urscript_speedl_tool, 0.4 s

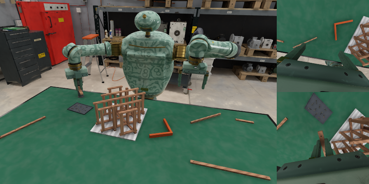R -335 417 826, 0 100 0, 87 0 50, 13. L 284 355 758, 0 100 0, -97 0 23, 110. Base. Camera 628, 1 47 88, 100 -2 0

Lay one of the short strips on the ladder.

speedl(in_tool([-0.198, 0.111, -0.021, 0.01, 0.00, -0.13]), a=5) # right
rq_move(255) # right
speedl(in_tool([0.000, 0.000, 0.000, 0.00, 0.00, 0.00]), a=5) # left
rq_move(0) # left
set_base([0.000, 0.000, 0.000])
